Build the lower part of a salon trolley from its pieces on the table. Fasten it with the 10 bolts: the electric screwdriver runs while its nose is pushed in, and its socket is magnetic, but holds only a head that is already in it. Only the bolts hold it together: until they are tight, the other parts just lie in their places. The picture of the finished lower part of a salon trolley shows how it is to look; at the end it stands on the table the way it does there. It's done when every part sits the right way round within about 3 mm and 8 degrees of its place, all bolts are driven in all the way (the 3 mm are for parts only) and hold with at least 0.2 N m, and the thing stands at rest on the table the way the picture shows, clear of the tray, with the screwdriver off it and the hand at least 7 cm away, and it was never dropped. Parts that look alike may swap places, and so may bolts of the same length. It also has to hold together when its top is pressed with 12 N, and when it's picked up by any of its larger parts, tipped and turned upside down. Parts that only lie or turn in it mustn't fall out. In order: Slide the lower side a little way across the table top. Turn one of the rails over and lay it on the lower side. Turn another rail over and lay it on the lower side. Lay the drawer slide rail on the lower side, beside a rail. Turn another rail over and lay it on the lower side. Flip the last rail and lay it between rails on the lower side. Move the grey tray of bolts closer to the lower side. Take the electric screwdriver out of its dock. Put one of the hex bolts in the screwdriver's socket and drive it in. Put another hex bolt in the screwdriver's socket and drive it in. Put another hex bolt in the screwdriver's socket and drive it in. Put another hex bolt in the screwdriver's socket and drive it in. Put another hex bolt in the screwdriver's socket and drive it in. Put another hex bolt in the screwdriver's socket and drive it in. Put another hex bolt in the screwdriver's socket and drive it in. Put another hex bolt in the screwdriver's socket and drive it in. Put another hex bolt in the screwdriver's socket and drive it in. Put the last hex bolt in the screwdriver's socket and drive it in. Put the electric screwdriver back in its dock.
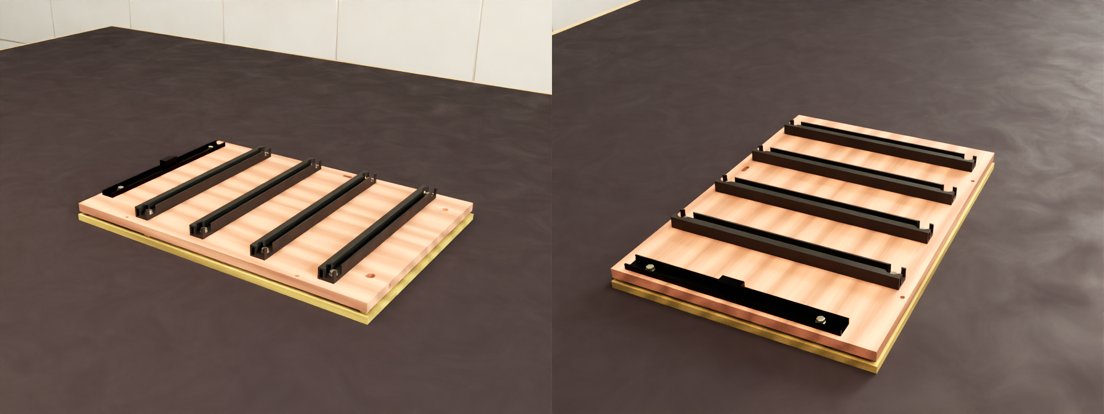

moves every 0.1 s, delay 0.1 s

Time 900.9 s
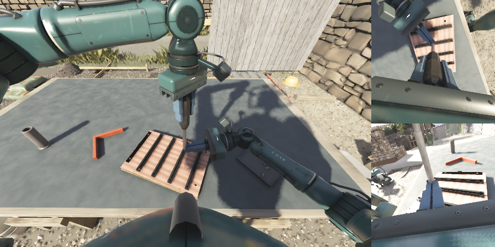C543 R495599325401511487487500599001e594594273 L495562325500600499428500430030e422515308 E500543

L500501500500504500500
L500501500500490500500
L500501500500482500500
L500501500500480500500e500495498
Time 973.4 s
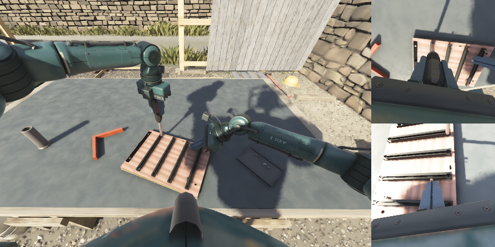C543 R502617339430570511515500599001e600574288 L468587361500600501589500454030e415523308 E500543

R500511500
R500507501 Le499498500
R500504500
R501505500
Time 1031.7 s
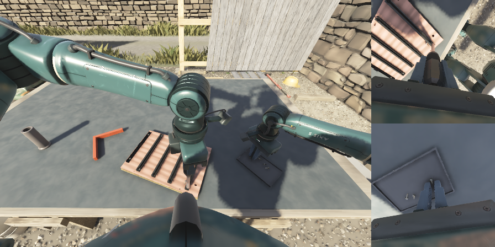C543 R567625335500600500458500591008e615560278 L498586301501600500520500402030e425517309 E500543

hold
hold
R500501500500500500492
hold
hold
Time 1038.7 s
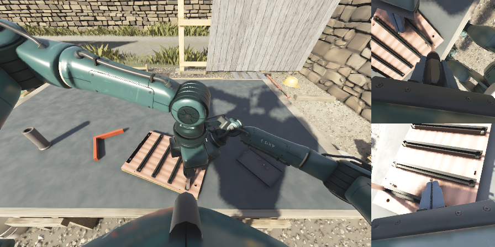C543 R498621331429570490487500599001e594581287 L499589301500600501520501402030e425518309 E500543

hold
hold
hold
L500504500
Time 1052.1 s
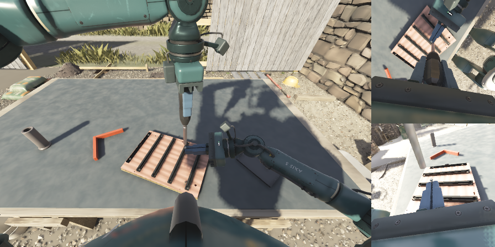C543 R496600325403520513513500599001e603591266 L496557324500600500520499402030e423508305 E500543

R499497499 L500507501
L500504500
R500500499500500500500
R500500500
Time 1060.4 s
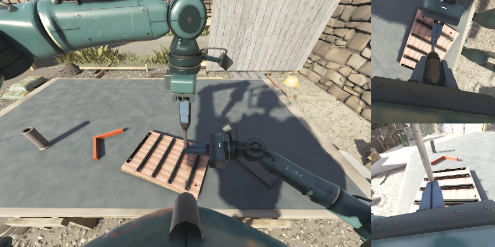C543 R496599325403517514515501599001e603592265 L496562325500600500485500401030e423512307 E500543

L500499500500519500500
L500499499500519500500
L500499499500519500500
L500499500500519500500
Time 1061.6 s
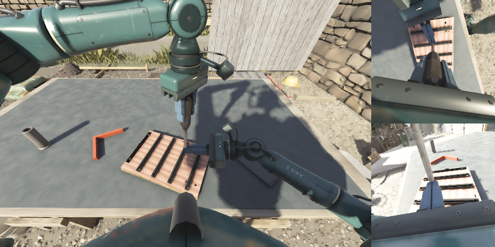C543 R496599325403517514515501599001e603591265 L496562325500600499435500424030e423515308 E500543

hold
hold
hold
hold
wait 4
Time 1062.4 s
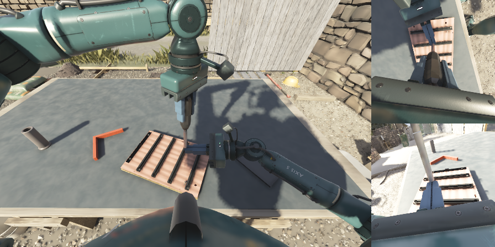C543 R496599325403518514515501599001e603591265 L496562325500600499436500423030e423515308 E500543

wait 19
R500500500500500500514
R500500500500500500509
hold
hold
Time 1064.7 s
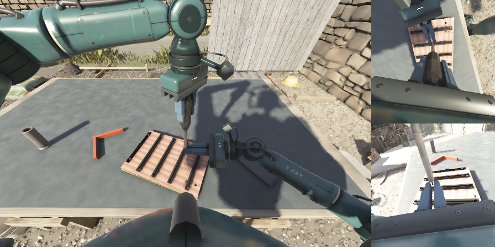C543 R496599325403517514515501599009e603592265 L496562325500600499436500423030e423515308 E500543

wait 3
R500500499
R502500499
R507499499 L500498500
R514499499499501498507 L500497500
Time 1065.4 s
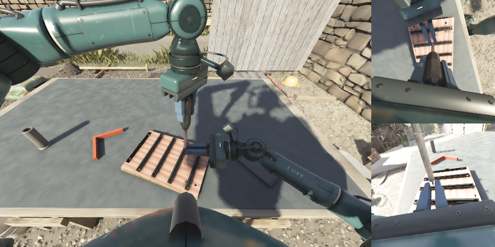C543 R496599324403517514515501599009e603591264 L496562325500600499436500423030e423515308 E500543

R523502501497503494500 L501497500
R533505504494506489500 L504499503
R541508506490509483500 L509504509
R546511507488511478500 L515510515
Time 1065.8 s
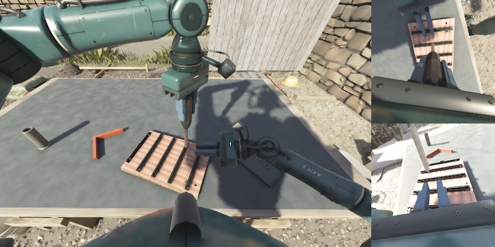C543 R510601326408533520523506597016e613581262 L498562326500600499436500423030e425515308 E500543

R549512508487511475500 L521517522
R551513509485512474500 L526523528
R551513509485513474500 L528526529e534513506
R551513509485513473500 L526527527
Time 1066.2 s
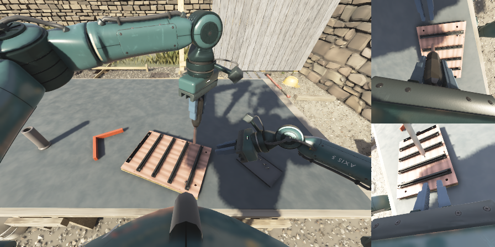C543 R527605328427564523540513591016e620568262 L506570335500600499436499423030e434519311 E500543

R552512508485513473500 L521526520
R552512507485513474500 L514525514
R553511506486513474500 L508519507
R552510506486512474500 L503514502
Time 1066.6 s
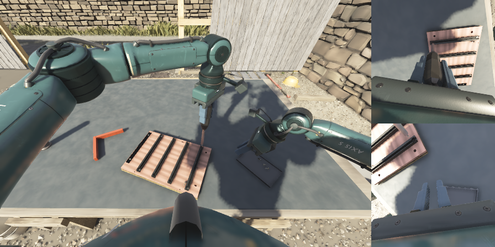C543 R549611332460590517561512579016e621562265 L514581343500600499436499423030e445526312 E500543

R548510505486511475500 L500508500
R541511504488510478500 L499504500
R530514502491507484500 L500501500
R519515500494505490500
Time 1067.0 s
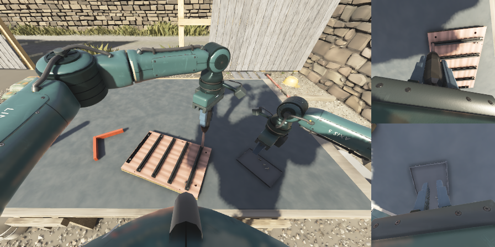C543 R568615334494600504575502566016e619561272 L514584343500600499436499423030e446529312 E500543

R509512500497502495500
R502508500
R500504500
R499502500500500500500
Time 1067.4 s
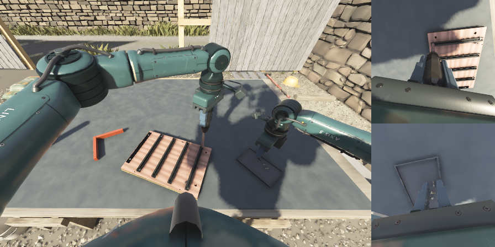C543 R572620334500600500577500564016e617562274 L514584343500600499436499423030e446529312 E500543

hold
hold
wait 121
R500499500500500500494
R500503500
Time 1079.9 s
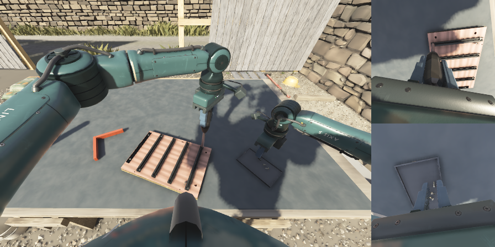C543 R572620334500600500577500564016e617562274 L514584343500600499436499423030e446529312 E500543

R500508500500501500500 L500500500
R500512499500502500500 L500502500
R501512499 L500504500
R501510500 L500504500
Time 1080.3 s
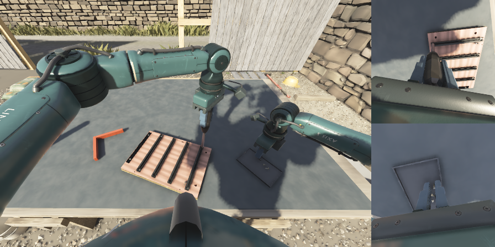C543 R572623334500600500578500563010e616564274 L514585343500600499436499423030e446529313 E500543

R500508500 L500503500
R499506500
R500504500
R500502500
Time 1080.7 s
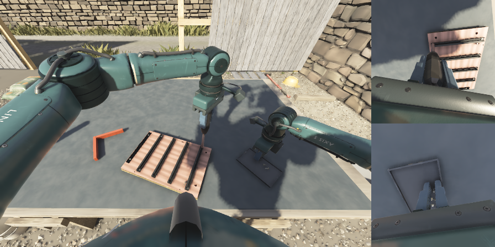C543 R572626334500600500578500563010e616564274 L514586343500600499436499423030e446530313 E500543

hold
R500501499500500500490
hold
hold
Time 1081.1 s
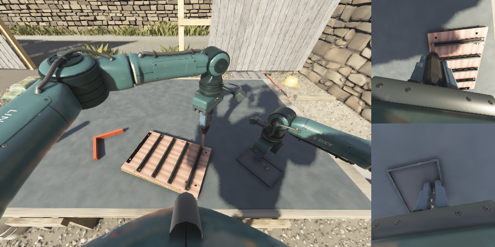C543 R572627334500600500578500563007e616565274 L514586343500600499436499423030e446530313 E500543

L500500500
hold
hold
hold
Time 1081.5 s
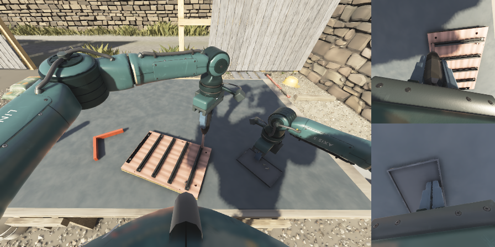C543 R572627334500600500578500563001e616565274 L514587343500600499436499423030e446530313 E500543

hold
hold
hold
hold
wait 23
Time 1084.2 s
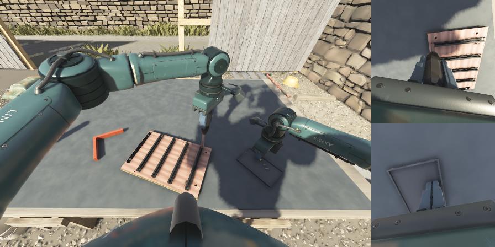C543 R572627334500600500578500563001e616565274 L514587343500600499436499423030e446530313 E500543

hold
hold
hold
hold
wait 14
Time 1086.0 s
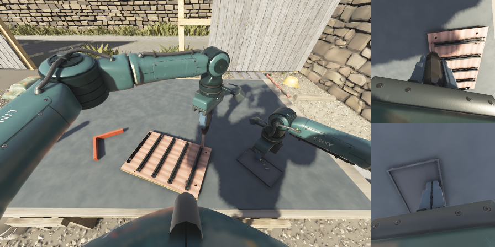C543 R572627334500600500578500563001e616565274 L514587343500600499436499423030e446530313 E500543

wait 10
R500500500
R500497500 L500501500
R499492500500499500500 L500503500
R497486499500497500500 L499504500
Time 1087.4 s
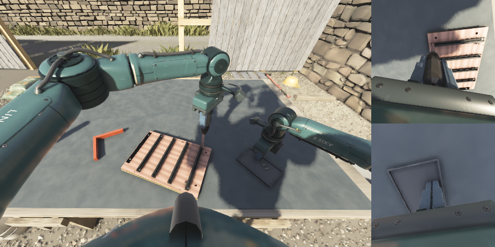C543 R572626334500600500578500563001e616564274 L514587343500600499436499423030e446530313 E500543

R494482498501494499500 L499504500
R488483497502488497500 L500505500
R481487495502481496500 L500506500
R474492493502474495500e494498512
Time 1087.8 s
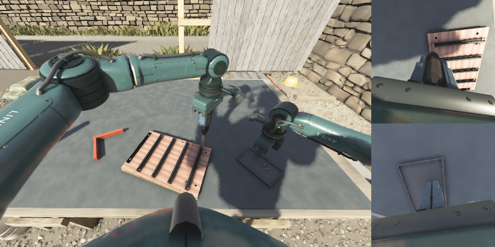C543 R569620333502600502572498570001e616563275 L514588343500600499436500423030e446531313 E500543

R471496491503470495500 Le500499500
R469497491503469495500
R469497491503469495500
R469497492503469494500 L500505500
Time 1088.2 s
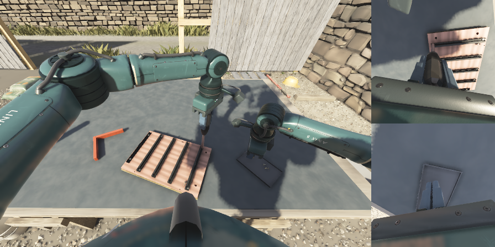C543 R556617329508599509532489594001e612563281 L514588343500600499436500423030e446530313 E500543

R468497492503469494500
R468497491503469495500
R468497492503469495500
R468498492503468495500
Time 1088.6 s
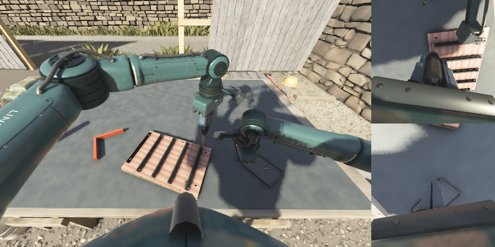C543 R543616325510598518487484598001e606564288 L514588343500600499436499423030e446530313 E500543

R468498492504469494500 L500505500
R469498492504469495500
R468497491503469495500
R468497491503469495500
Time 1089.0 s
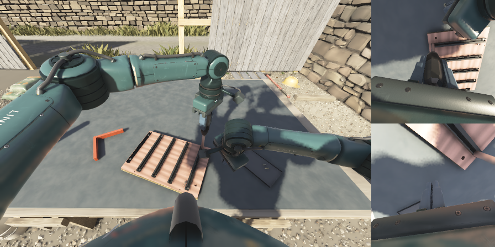C543 R531615322508596526449482584001e600564293 L514588343500600499436499423030e446530313 E500543

R467498491503469494500
R467498491503469494500
R466497491503469495500
R466497491503469495500
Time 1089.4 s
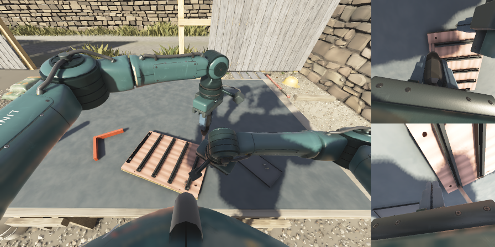C543 R516614318502594534413485547001e589563301 L514589343500600499436499423030e446530313 E500543

R467497491504469495500 L499505500
R467498491504469495500
R467498490503469495500
R467498491503469494500 L500504500
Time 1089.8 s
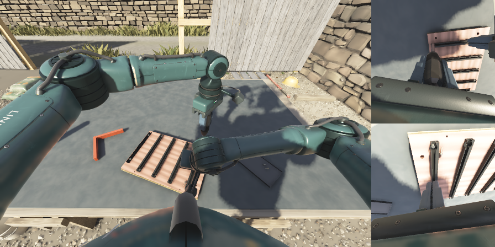C543 R502613314492592538400491503001e578560306 L514589343500600499436500423030e446531313 E500543

R467499494503471495500
R469501503503476496500
R472502513502482497500
R476505525501490498500
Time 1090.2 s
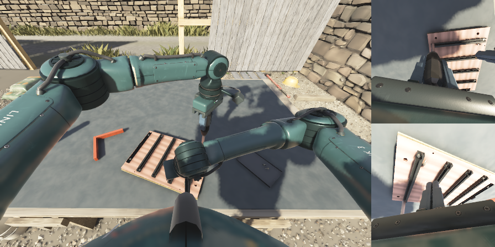C543 R490613312485592537405498468001e571558309 L514589343500600499436500423030e446531313 E500543

R480508532500495500500 L500505500
R486513529
R491516521
R495517511
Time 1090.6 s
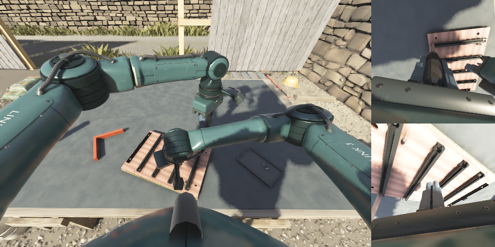C543 R481617325483592536409499458001e564558310 L514589343500600499436500423030e446531313 E500543

R498516506
R499512501
R500509500
hold
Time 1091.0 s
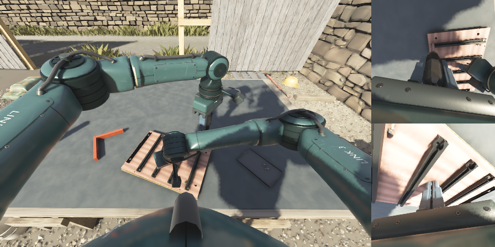C543 R480622327483592536409499458001e563560310 L514589343500600499437500422030e446531313 E500543

R500505500
hold
hold
hold
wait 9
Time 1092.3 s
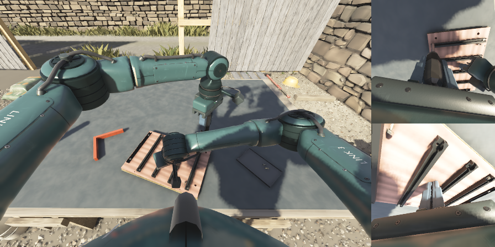C543 R480622327482591537409499458001e563560310 L514589343500600500436500423030e446531313 E500543

hold
hold
hold
hold
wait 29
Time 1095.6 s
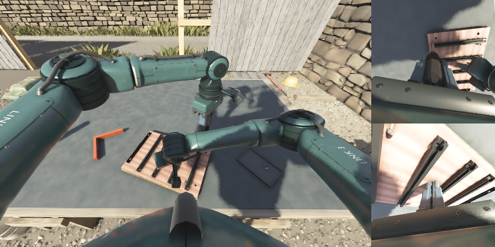C543 R480622327482591537409499458001e563560310 L514589343500600500436500423030e446531313 E500543

hold
hold
hold
hold
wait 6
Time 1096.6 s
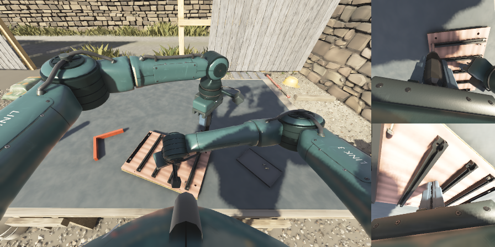C543 R480622327482591537409499458001e563560310 L514589343500600500436500423030e446531313 E500543

hold
hold
hold
hold
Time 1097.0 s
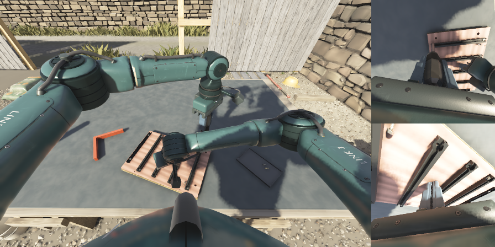C543 R480622327482591537409499458001e563560310 L514589343500600500436500423030e446531313 E500543

hold
hold
hold
hold
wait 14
